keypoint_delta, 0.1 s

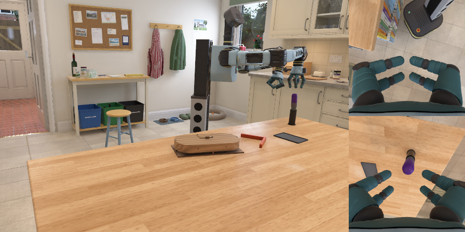R 763 231 1681, -2 99 -12, 76 9 65, 54, tips 19 -35 118, 19 35 118, -19 35 118, -19 -36 118. L 767 296 2053, -24 94 -25, -72 0 70, 8, tips 19 12 109, 19 -12 109, -19 -12 109, -19 12 109. Base. Camera 1228, 1 25 97, 100 -2 0

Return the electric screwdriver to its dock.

done
